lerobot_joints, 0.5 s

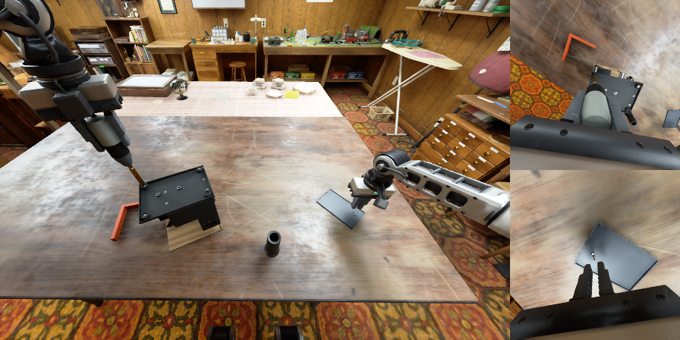R joints 47 56 -63 83 -112 77 -151, 452 -364 43, 0 0 -100, 10 100 0, 11. L joints 116 62 -102 105 -76 98 67, 414 303 346, 0 1 -100, 42 -91 -1, 37. Torso joints 450. Base. Head 0 46. Camera 121 0 564, 70 0 -72, 0 -100 0
{"right_j1.pos": 46.6, "right_j2.pos": 55.9, "right_j3.pos": -63.4, "right_j4.pos": 82.7, "right_j5.pos": -111.8, "right_j6.pos": 76.6, "right_j7.pos": -150.6, "right_grip.pos": 10, "left_j1.pos": 116.0, "left_j2.pos": 62.4, "left_j3.pos": -101.5, "left_j4.pos": 104.5, "left_j5.pos": -75.8, "left_j6.pos": 98.4, "left_j7.pos": 67.1, "left_grip.pos": 34, "t1.pos": 449.9, "forward.pos": 0.0, "left.pos": 0.0, "turn_left.pos": 0.0, "pan.pos": 0.0, "tilt.pos": 45.9}

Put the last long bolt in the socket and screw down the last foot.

{"right_j1.pos": 46.6, "right_j2.pos": 55.8, "right_j3.pos": -63.4, "right_j4.pos": 82.6, "right_j5.pos": -111.8, "right_j6.pos": 76.7, "right_j7.pos": -150.6, "right_grip.pos": 10, "left_j1.pos": 115.0, "left_j2.pos": 63.0, "left_j3.pos": -101.8, "left_j4.pos": 105.0, "left_j5.pos": -76.4, "left_j6.pos": 97.3, "left_j7.pos": 66.9, "left_grip.pos": 24, "t1.pos": 449.8, "forward.pos": -0.1, "left.pos": 0.0, "turn_left.pos": 0.0, "pan.pos": 0.0, "tilt.pos": 45.9}
